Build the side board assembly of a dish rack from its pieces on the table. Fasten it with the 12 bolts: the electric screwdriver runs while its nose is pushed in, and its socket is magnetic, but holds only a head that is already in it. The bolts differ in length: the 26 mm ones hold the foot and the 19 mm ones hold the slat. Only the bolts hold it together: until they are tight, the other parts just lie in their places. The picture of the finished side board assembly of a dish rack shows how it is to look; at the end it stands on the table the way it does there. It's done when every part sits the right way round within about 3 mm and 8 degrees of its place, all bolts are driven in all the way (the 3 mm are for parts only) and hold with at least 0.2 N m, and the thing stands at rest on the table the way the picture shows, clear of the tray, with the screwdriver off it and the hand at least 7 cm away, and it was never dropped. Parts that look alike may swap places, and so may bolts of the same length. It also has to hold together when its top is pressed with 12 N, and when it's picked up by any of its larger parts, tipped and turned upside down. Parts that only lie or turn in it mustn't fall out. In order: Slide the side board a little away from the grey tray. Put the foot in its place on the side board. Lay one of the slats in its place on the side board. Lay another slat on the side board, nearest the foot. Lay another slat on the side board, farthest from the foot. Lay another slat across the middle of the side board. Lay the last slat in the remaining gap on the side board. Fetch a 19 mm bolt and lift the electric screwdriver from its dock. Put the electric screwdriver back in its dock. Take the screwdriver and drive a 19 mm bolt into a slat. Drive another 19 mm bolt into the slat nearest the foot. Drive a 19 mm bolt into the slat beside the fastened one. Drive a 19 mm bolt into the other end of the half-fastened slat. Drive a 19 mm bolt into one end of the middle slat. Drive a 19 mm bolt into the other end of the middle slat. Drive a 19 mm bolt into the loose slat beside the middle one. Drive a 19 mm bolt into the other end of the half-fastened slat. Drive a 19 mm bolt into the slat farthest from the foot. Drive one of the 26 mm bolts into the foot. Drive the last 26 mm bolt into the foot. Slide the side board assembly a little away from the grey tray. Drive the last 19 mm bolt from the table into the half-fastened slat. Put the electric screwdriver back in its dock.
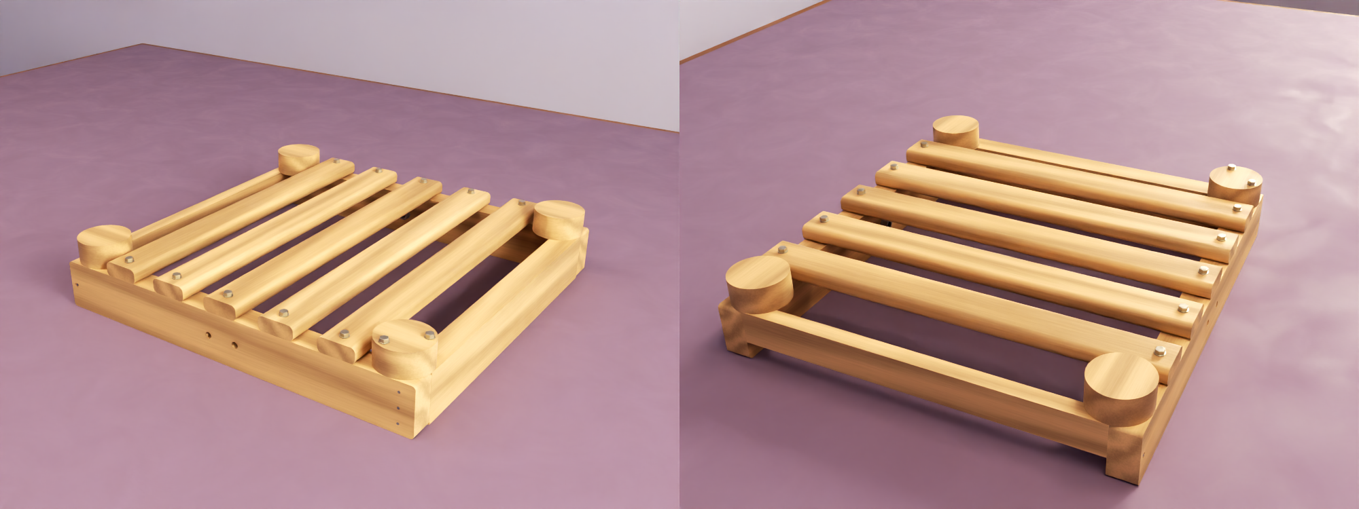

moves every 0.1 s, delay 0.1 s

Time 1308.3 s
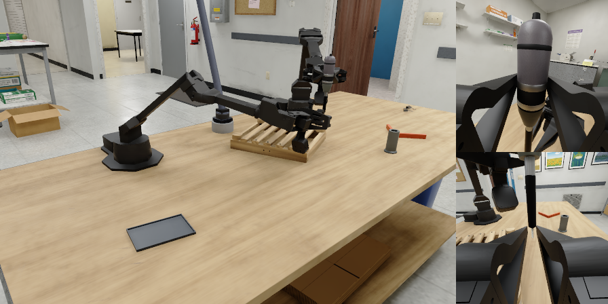C523 R579586537566512574575498434012 L583554538487485402401499513035

R467474487490501501500 L456471527491508501500
R465480493487501504500 L444474532491510502500
R462484496483502506500 L437478535491512502500
R457488495479502508500 L436485535493512502500
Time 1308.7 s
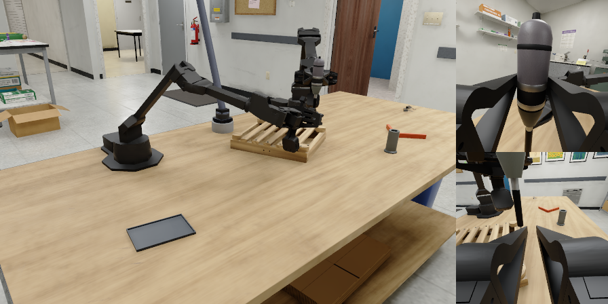C523 R570587533565523573575497434012 L570557542480484403402499520035

R452491492476503509500 L437495532495512502500
R447494488472503509500 L437501530496511501500
R443495484469503508500 L435503530496512501500
R439494479467503507500 L432506532496512501500
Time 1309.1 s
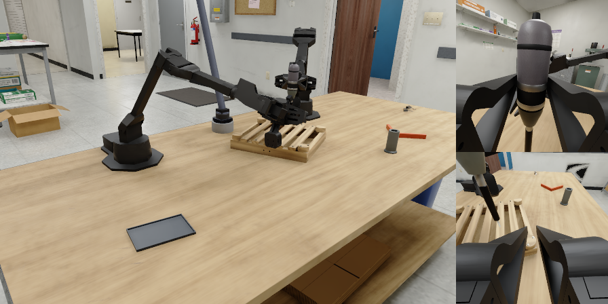C523 R555592531560549563575492434012 L551562550469484406405499532035

R437491475465503506500 L430511533497513501500
R435487470464502505500 L431513533497512501500
R434484467463500504500 L435513532497512501500
R433481464463499503500 L443514529497510501500
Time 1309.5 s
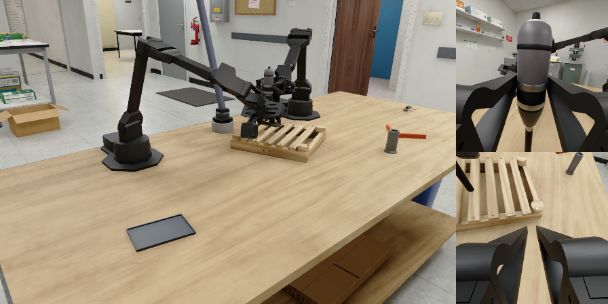C523 R536595523554574540576477439012 L530568559457483411410500544035

R433479462464498503500 L456515523497508502500
R433476462465498503500 L470515517
R434474463465498504500 L484514510498503502500
R437473464467498505500 L493511506
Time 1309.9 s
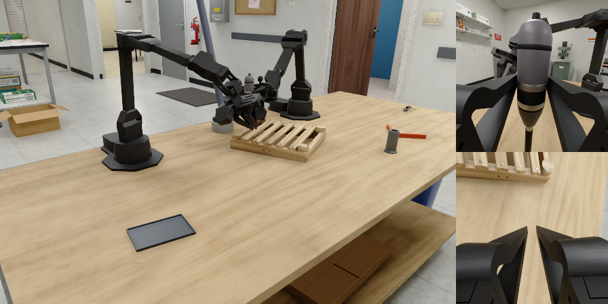C523 R516592512547588511580463453012 L516576565450482415414500551035

R441474465470498506500 L499505503
R448476468474499506500 L500500502
R458479475480499505500
R470483483486500504500
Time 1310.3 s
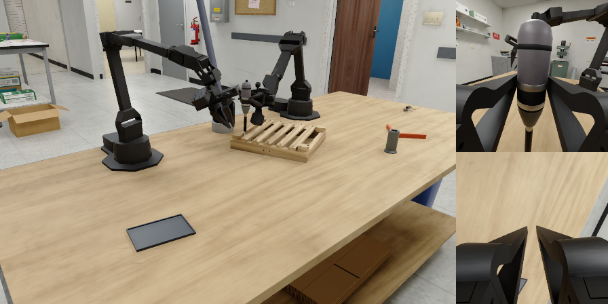C523 R498587502539591485585458467012 L516580566449483416414500551035

R482487490
R490489495
hold
R496491499498500498500
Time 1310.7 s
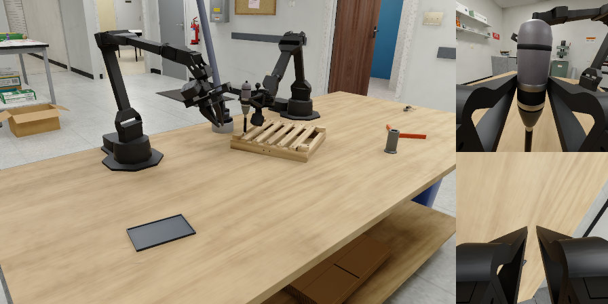C523 R493585499536591478586459471012 L516581566449483416414500551035

R497491500
hold
hold
hold
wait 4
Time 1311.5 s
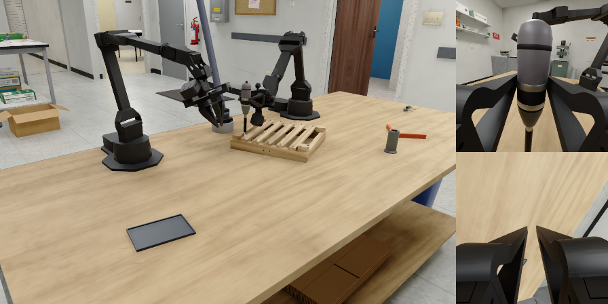C523 R493585499535591478586459471012 L516581566449483416414500551035

hold
hold
hold
hold
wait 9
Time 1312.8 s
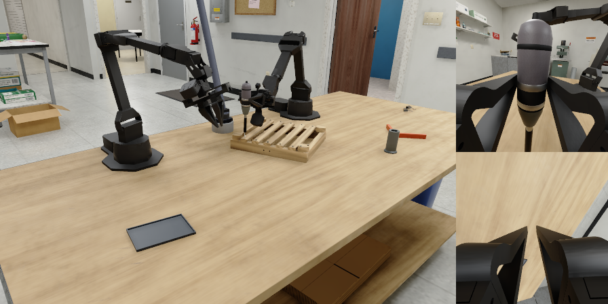C523 R493585499535591478586459471012 L516581566449483416414500551035

hold
hold
hold
hold
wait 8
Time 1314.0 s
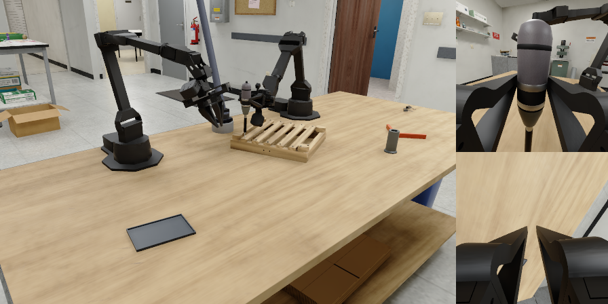C523 R493585499535591478586459471012 L516581566449483416414500551035

hold
hold
hold
hold
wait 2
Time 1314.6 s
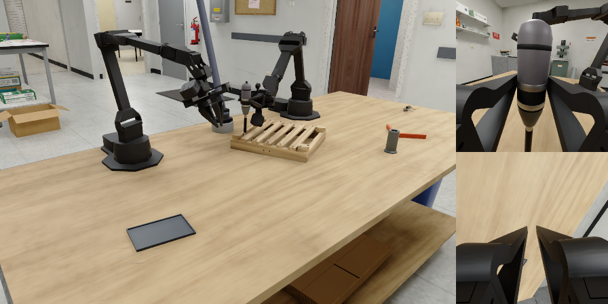C523 R493585499535591478586459471012 L516581566449483416414500551035

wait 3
L499491501498501501500
L497495501499501499500
L496498501
L497500500500501499500
L497498501
L497497501
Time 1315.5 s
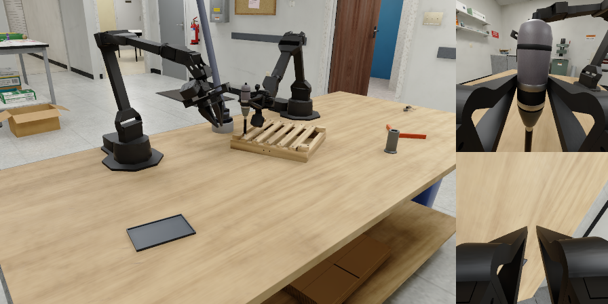C523 R493585499535591478586459471012 L515583566448484416415501552035

hold
hold
hold
hold
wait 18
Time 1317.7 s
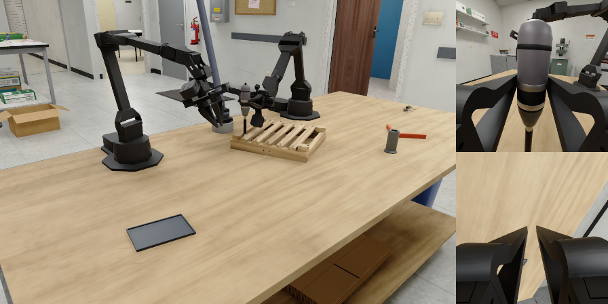C523 R493585499535591478586459471012 L515583566448484416415501552035

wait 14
L499493501
L500477502496500502500
L502463503494500504500
L502461503
L502465503
L501480502497500503500
L500494500499500501500
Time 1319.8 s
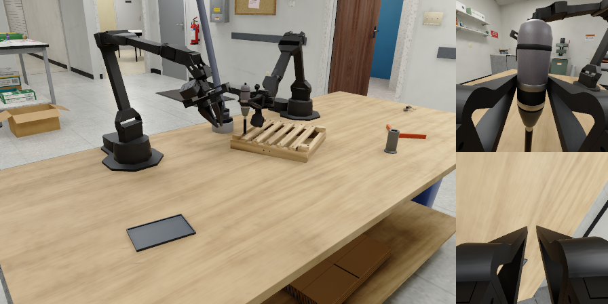C523 R493585499535591478586459471012 L515582566448485416415501552035

L500497500
hold
hold
hold
hold
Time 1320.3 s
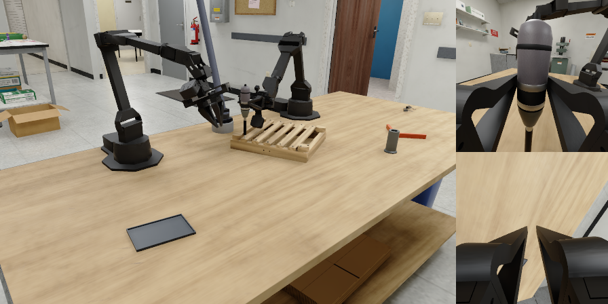C523 R493585499535591478586459471012 L515584566448486416415501552035

hold
hold
hold
hold
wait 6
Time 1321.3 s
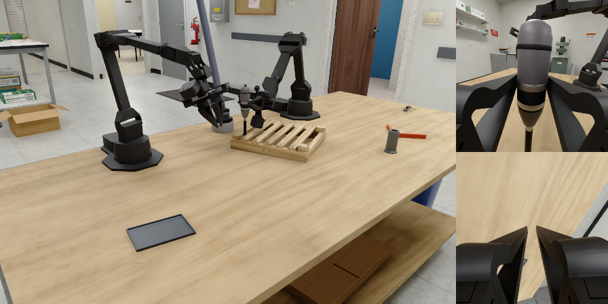C523 R493585499535591478586459471012 L515584566448486416415501552035

hold
hold
hold
hold
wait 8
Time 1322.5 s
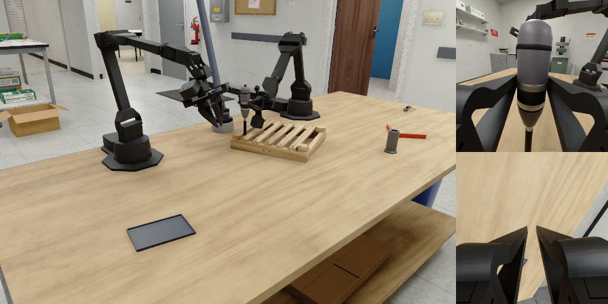C523 R493585499535591478586459471012 L515584566448486416415501552035

hold
hold
hold
hold
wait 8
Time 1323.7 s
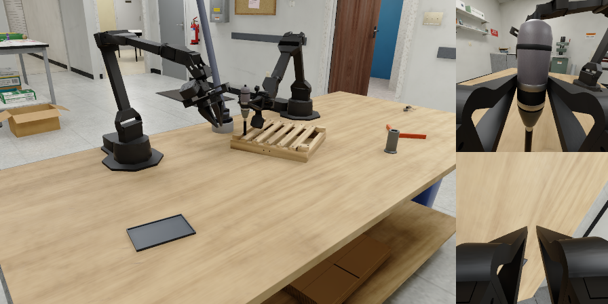C523 R493585499535591478586459471012 L515584566448486416415501552035

hold
L500490500
L499492500
L499494501
L498495500497501502500
L498495500497501501500
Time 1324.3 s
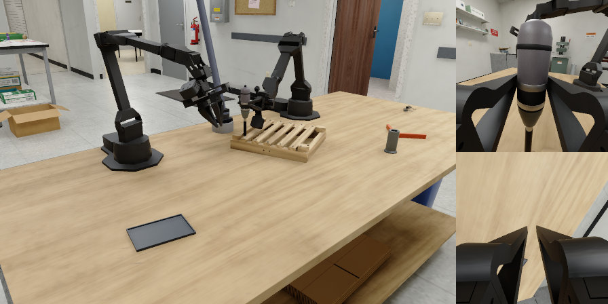C523 R493585499535591478586459471012 L515585566448486416415501552035

hold
L499492500497500501500
hold
L499492500498500502500
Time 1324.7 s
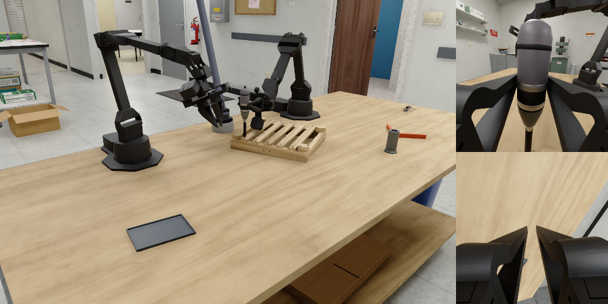C523 R493585499535591478586459471012 L515586566448485416415502553035

L499493500
L499494500498500501500
L499495500
hold
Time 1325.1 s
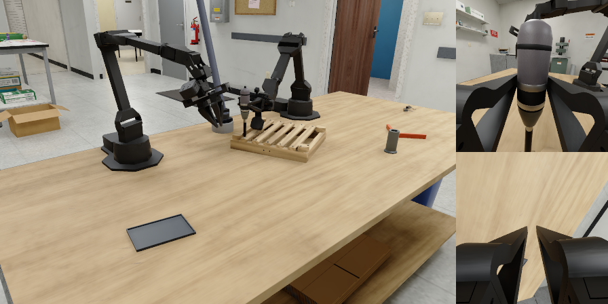C523 R493585499535591478586459471012 L515586566448485416415502553035

hold
L499495500499500500500
hold
hold
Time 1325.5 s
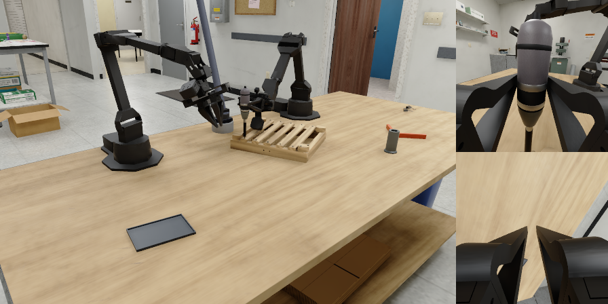C523 R493585499535591478586459471012 L515586566448485416415502553035

hold
hold
hold
hold
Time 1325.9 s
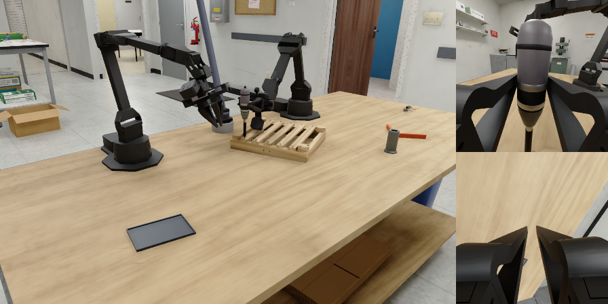C523 R493585499535591478586459471012 L515586566448485416415502553035

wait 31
L499499500
L499502501500500500500
L499504500
L499504500501500499500
L499504500
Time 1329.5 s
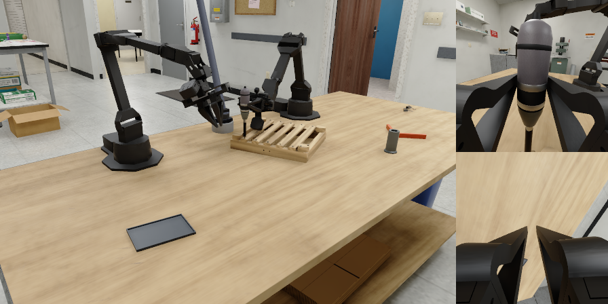C523 R492585499535591478586459471012 L515586566448485416415502553035

L499504500
L499505500
L499506500
hold
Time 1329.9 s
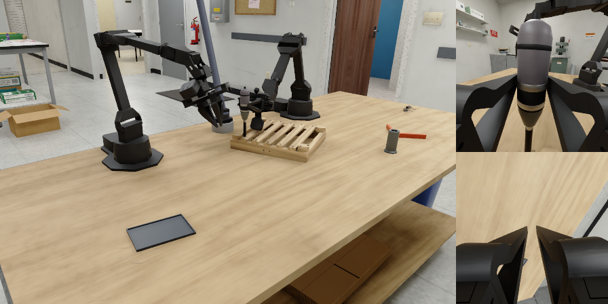C523 R492585499535591478586459471012 L515586566448485416415502553035

L499507500502500499500
L499508500
hold
L499509500
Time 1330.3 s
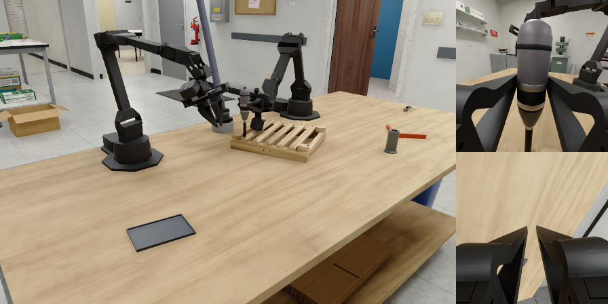C523 R492585499535591478586459471012 L515586566448485416415502553035

hold
hold
L499508501
hold
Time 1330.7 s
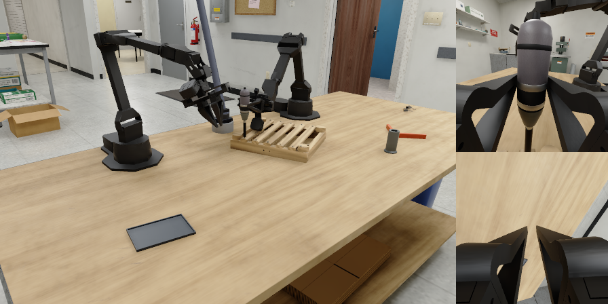C523 R492585499535591478586459471012 L515587566448485416415502553035

hold
hold
L499508501502501498500
hold
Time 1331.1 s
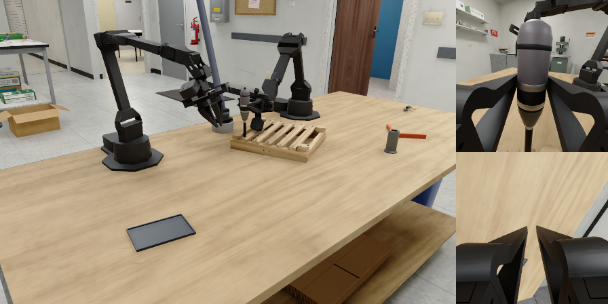C523 R492585499535591478586459471012 L515587566448485416415502552035

hold
L500508500502500499500
hold
L500509500
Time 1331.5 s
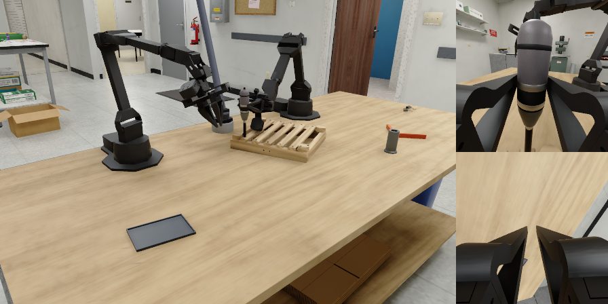C523 R492585499535591478586459471012 L514587566447486416415503553035

hold
hold
hold
hold
